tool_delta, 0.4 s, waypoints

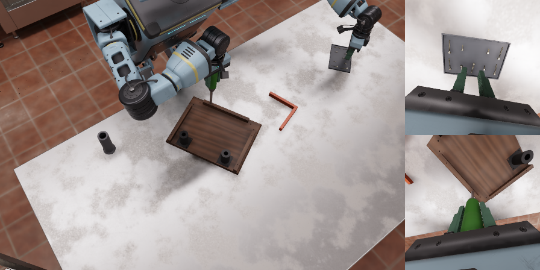R 46 1017 788, -1 100 0, -82 -1 -58, 34. L 660 1162 1055, 0 100 0, 37 0 93, 26. Base. Camera 1961, 1 88 48, 100 -1 0

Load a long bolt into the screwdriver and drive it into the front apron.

R501501505501500500466 L500500500 B500500500
